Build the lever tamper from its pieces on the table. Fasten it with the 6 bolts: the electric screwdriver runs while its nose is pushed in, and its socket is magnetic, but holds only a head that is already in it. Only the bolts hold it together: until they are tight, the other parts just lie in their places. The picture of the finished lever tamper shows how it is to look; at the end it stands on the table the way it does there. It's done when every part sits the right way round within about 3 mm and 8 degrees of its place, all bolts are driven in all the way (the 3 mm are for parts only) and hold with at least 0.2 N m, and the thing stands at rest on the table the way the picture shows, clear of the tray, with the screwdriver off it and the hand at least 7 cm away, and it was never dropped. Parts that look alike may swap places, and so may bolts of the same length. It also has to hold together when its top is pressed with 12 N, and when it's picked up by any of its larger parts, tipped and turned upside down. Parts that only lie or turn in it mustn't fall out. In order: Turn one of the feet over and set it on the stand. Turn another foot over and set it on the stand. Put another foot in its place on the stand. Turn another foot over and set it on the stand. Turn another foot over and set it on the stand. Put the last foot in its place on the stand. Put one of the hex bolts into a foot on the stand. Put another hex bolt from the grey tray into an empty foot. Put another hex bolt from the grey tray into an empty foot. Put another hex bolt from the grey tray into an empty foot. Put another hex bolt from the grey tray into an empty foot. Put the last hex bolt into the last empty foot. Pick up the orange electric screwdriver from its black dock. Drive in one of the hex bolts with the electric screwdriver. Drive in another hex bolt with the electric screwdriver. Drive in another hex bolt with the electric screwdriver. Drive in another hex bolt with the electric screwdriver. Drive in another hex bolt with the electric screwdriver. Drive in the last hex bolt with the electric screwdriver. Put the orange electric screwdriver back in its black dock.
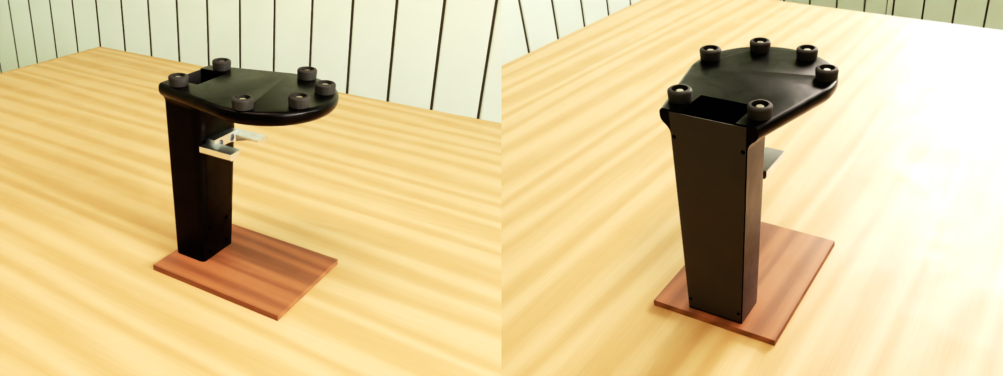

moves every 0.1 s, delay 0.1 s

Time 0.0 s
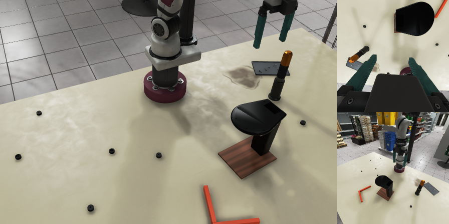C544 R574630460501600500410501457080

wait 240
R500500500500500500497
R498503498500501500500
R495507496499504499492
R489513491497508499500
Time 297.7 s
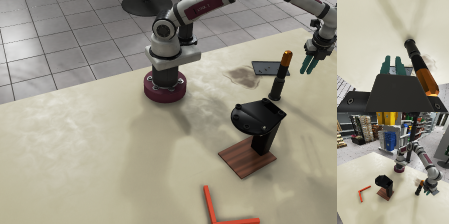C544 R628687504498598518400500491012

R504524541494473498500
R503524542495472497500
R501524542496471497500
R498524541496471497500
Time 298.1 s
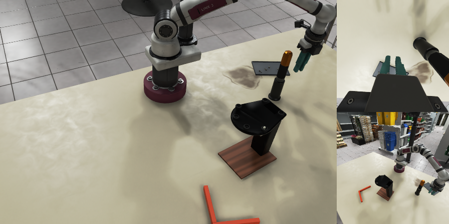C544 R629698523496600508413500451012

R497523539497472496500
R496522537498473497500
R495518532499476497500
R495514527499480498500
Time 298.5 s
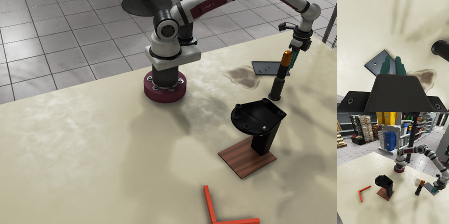C544 R627708539498600501440500420012

R496510521500485498500
R498507514500490499500
R499504508500495500500
hold
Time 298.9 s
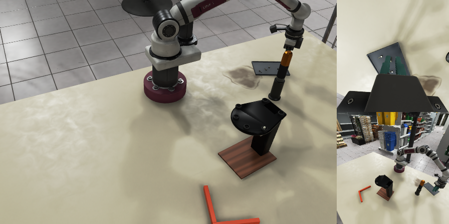C544 R626712547500600500457500410012

hold
hold
hold
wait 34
R497501501
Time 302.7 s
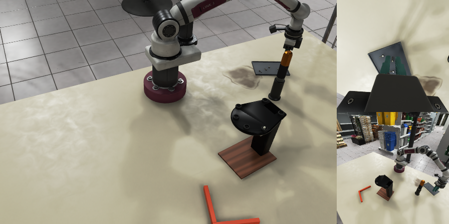C544 R626713547500600500458500409012

R492505503
R490507505
R490508505
R492508504
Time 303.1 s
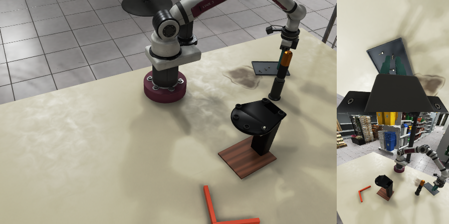C544 R622715549500600500458500409012

R496507502
R500505500
hold
R500501500
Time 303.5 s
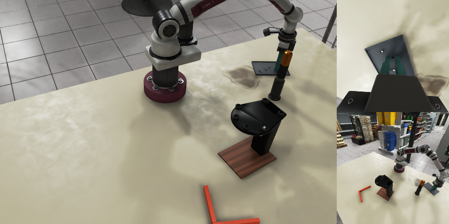C544 R621718549500600500458500409012

R499502500
hold
R500501500
hold
R500501500500500499494
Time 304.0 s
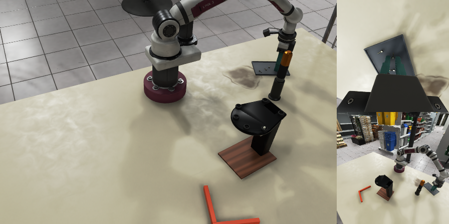C544 R621718550500600500458500409012

hold
hold
hold
hold
R500501500500500500497
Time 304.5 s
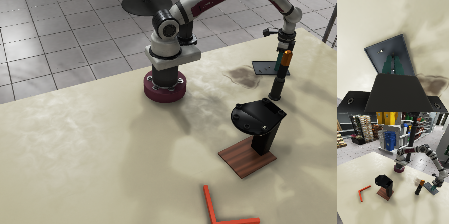C544 R621718549501600500458500409006

hold
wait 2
R500501500500500500505
hold
hold
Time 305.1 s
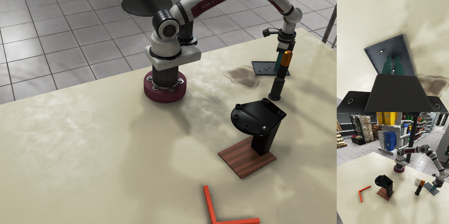C544 R621718549501600500458500409006

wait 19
R500500500
R500496499500499500500
R501490498500498500500
R503486493500494501500
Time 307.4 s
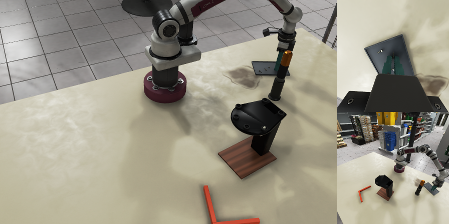C544 R621716549501600500459501409006

R505485487501489502500
R508482480501482503500
R509479473501477505500
R508477467500474506500
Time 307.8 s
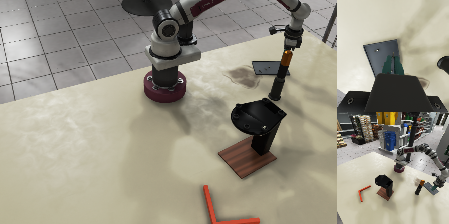C544 R623709543497600501479501402006

R507477463500472507500
R505478460499472508500
R503478458498472509500
R500478456496472510500
